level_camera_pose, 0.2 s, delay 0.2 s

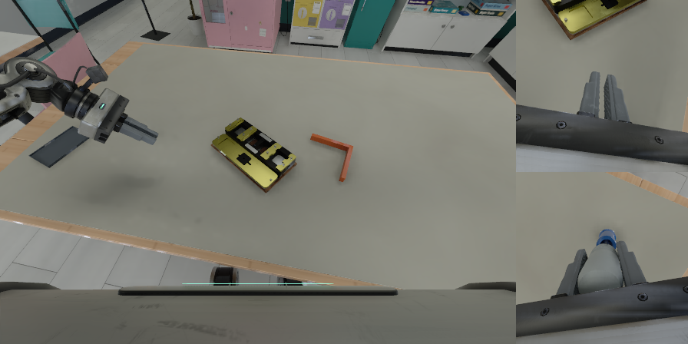R 778 256 182, 23 97 11, 40 0 -92, 37. L -270 346 330, 71 71 0, 0 -1 -100, 8. Base. Head 0 57. Camera 463, 0 84 55, 100 0 0
R695564295523597511540500408037 L433586332571571500500499400008 B500500500 E500500

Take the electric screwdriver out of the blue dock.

R694550295523597510540500408022 L432586332571571500500499400009
